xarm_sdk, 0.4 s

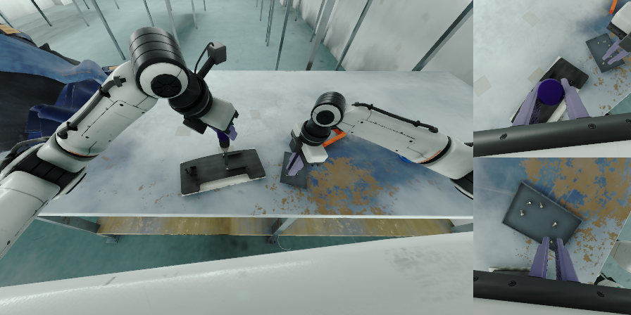R 417 -234 46, 0 4 -100, -100 0 0, 13. L 464 -11 211, 39 -30 -87, -60 -80 0, 37. Base. Head -6 54. Camera 143 -8 528, 59 -6 -81, -10 -99 0
right.set_servo_cartesian([417.5, -234.4, 45.6, -179.9, 2.2, -89.8])
right.set_gripper_position(85)
left.set_servo_cartesian([463.9, -11.3, 210.7, 179.9, -29.6, -37.1])
left.set_gripper_position(248)
base.move(0.0, 0.0, 0.0)
head.move(-6.0, 54.0)

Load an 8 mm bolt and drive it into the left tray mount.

right.set_servo_cartesian([416.1, -242.6, 28.9, -180.0, 0.1, -90.2])
left.set_servo_cartesian([463.7, -11.3, 211.7, 179.9, -29.6, -37.0])
left.set_gripper_position(7)
